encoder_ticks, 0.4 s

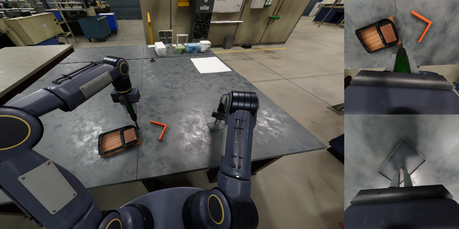R joints 6 50 -33 70 8 56 5, 542 -433 16, 0 0 -100, 58 82 0, 10. L joints -6 30 24 73 -29 90 23, 495 123 280, -1 0 -100, -14 -99 0, 30. Torso joints 430. Base. Head -9 46. Camera 53 -13 685, 68 -11 -72, -16 -99 0
2116,2617,1675,2845,2138,2682,2101,10,1976,2386,2321,2875,1717,3076,2308,30,430,0,0,2048,1945,2571

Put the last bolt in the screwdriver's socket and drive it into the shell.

2116,2617,1675,2845,2138,2681,2101,0,1975,2386,2321,2874,1717,3078,2308,0,430,0,0,2048,1945,2571
